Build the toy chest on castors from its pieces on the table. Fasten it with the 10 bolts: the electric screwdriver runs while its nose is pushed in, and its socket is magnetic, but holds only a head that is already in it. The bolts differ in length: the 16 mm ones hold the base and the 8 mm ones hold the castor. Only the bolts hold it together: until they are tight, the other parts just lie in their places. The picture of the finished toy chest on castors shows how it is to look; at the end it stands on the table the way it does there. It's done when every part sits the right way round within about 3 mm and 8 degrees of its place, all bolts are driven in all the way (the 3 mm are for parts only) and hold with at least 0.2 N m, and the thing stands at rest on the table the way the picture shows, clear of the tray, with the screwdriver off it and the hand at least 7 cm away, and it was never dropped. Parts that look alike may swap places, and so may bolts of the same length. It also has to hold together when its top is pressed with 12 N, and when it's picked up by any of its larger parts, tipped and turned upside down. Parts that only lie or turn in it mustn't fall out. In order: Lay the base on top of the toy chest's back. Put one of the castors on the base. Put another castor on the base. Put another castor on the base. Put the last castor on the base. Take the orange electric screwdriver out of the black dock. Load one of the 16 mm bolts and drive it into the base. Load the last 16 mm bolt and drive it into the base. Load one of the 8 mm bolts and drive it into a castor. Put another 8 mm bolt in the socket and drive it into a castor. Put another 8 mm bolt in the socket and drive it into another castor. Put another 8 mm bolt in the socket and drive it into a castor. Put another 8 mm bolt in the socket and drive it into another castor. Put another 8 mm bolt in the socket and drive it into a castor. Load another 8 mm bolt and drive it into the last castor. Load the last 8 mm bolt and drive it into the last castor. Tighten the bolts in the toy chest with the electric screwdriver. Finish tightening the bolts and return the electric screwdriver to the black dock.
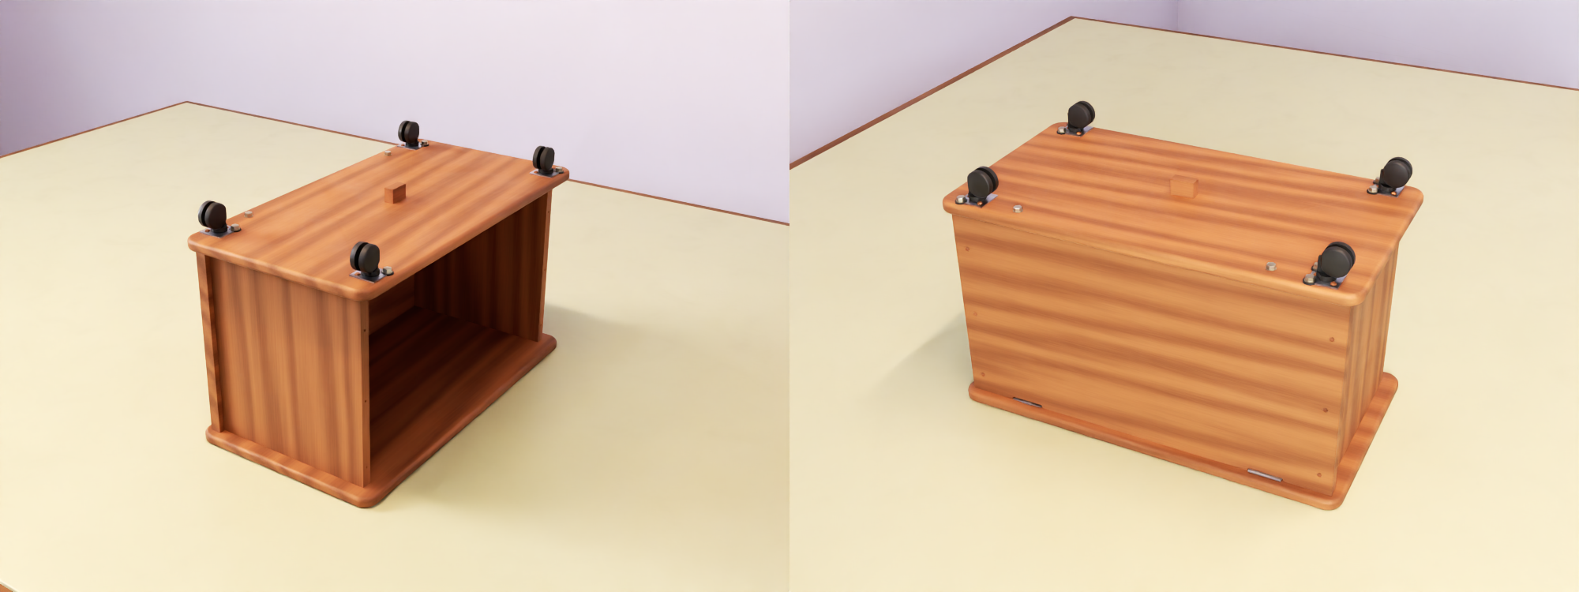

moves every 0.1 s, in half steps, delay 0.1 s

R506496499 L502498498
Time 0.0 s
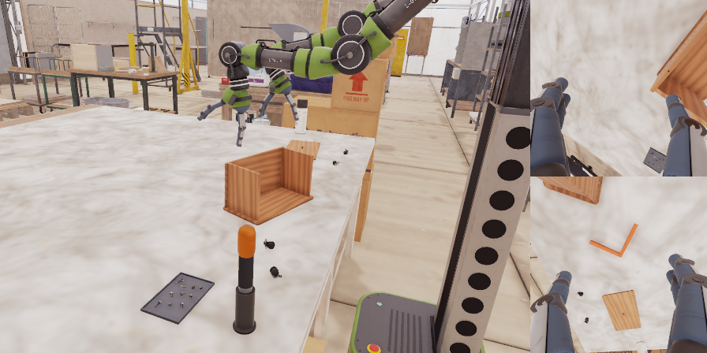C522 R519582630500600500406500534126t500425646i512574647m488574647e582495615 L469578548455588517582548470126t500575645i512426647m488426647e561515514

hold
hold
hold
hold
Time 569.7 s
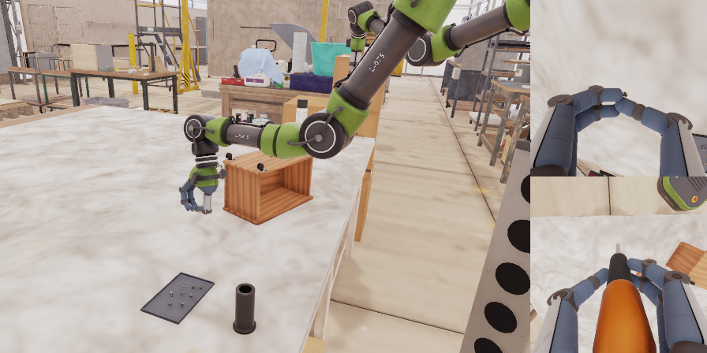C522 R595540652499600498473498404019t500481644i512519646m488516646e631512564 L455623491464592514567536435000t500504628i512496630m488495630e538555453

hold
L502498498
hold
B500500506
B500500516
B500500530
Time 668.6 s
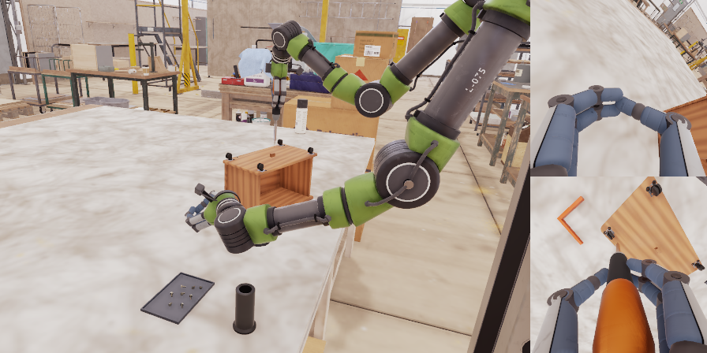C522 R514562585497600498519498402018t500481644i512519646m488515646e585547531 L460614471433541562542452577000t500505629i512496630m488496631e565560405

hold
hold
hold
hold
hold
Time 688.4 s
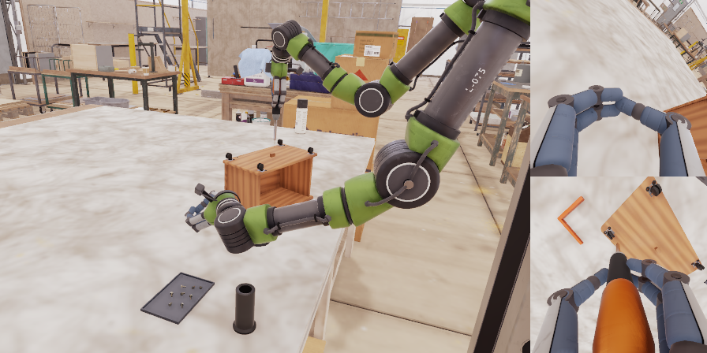C522 R514562585497600498519498402019t500481644i512519646m488515646e585546531 L460614471433541562542452577000t500505629i512496630m488496631e565560405

hold
R500500498
R502498498
R502498498
hold
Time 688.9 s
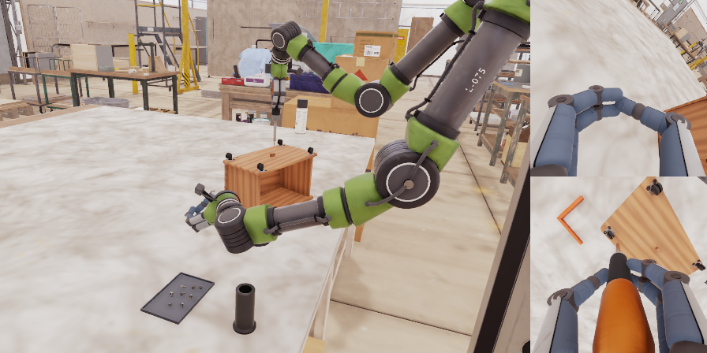C522 R513563585497600498519498402019t500481644i512519646m488515646e585547531 L460614471433541562542452577000t500505629i512496630m488496631e565560405

hold
Rm500485493
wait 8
Rm500485494
hold
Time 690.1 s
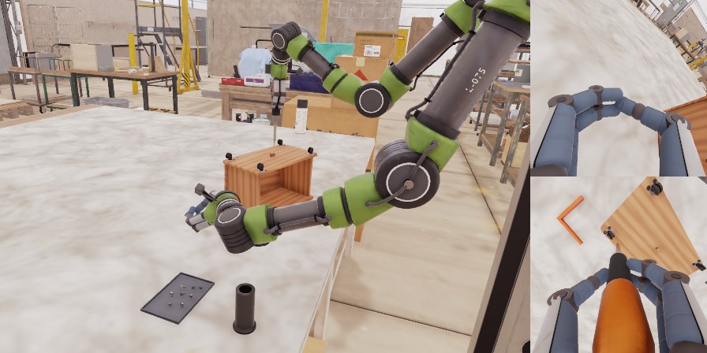C522 R514563585497600498519498402018t500481644i512519646m488515646e585547531 L460614471433541562542452577000t500505629i512496630m488496631e565560405

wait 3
R502494498
R502490498
R502488498
hold
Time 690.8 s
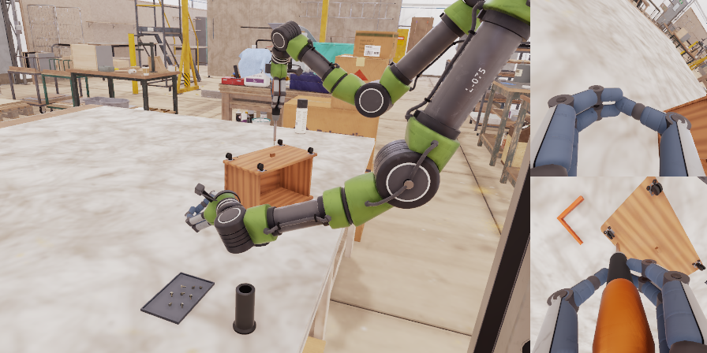C522 R514562585497600498519498402018t500481644i512519646m488515646e585546531 L460614471433541562542452577000t500505629i512496630m488496631e565560405

hold
hold
hold
hold
hold
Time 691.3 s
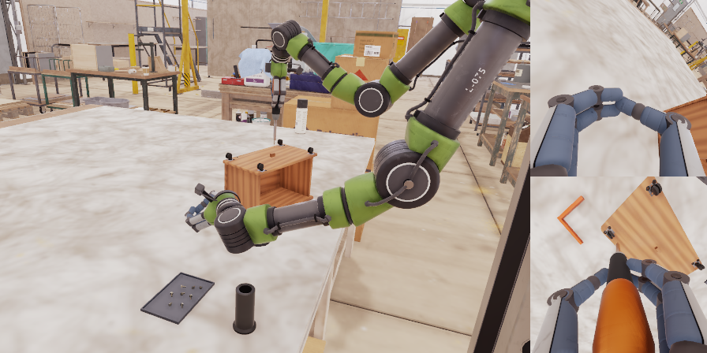C522 R514562585497600498519498402018t500481644i512519646m488515646e585546531 L460614471433541562542452577000t500505629i512496630m488496631e565560405

hold
hold
hold
hold
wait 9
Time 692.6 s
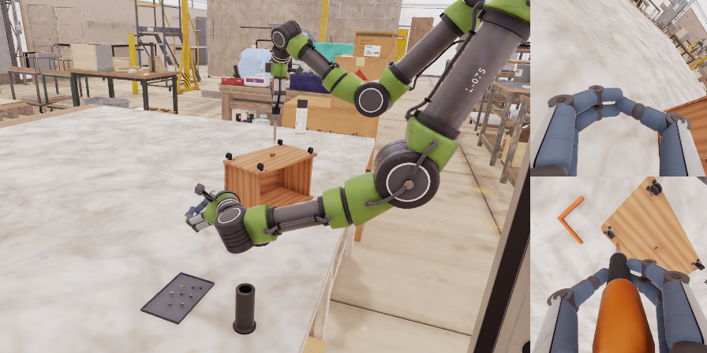C522 R514562585497600498519498402018t500481644i512519646m488515646e585546531 L460614471433541562542452577000t500505629i512496630m488496631e565560405

hold
hold
hold
hold
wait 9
